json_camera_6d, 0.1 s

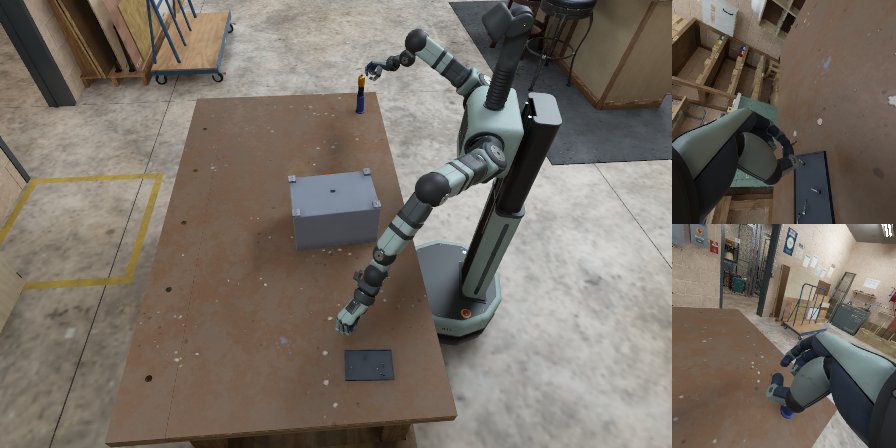R 146 -665 1911, -56 67 49, -54 -74 39, 5, tips 14 26 91, 15 52 92, 5 36 62, -8 34 55. L 35 325 1267, 3 85 52, 81 -33 49, 0, tips 15 -33 90, 16 -44 91, 6 -37 58, -9 -34 52. Base. Camera 1251, 0 -67 -75
{"right": {"position": [0.146, -0.665, 1.911], "rotation": [-0.624, 0.042, -0.780, -0.541, -0.743, 0.393], "gripper": 0.005, "thumb": [0.014, 0.026, 0.091], "index": [0.015, 0.052, 0.092], "middle": [0.005, 0.036, 0.062], "ring": [-0.008, 0.034, 0.055]}, "left": {"position": [0.035, 0.325, 1.267], "rotation": [-0.591, -0.406, 0.697, 0.806, -0.330, 0.491], "gripper": 0.000, "thumb": [0.015, -0.033, 0.090], "index": [0.016, -0.044, 0.091], "middle": [0.006, -0.037, 0.058], "ring": [-0.009, -0.034, 0.052]}, "base": [0.000, 0.000, 0.000]}

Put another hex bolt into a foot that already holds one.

{"right": {"position": [0.146, -0.665, 1.912], "rotation": [-0.624, 0.041, -0.780, -0.541, -0.743, 0.393], "gripper": 0.005, "thumb": [0.015, 0.027, 0.091], "index": [0.015, 0.052, 0.092], "middle": [0.005, 0.036, 0.063], "ring": [-0.008, 0.034, 0.055]}, "left": {"position": [0.025, 0.302, 1.269], "rotation": [-0.547, -0.354, 0.759, 0.837, -0.264, 0.480], "gripper": 0.000, "thumb": [0.015, -0.034, 0.090], "index": [0.016, -0.042, 0.090], "middle": [0.006, -0.037, 0.057], "ring": [-0.009, -0.034, 0.052]}, "base": [0.000, 0.000, 0.000]}
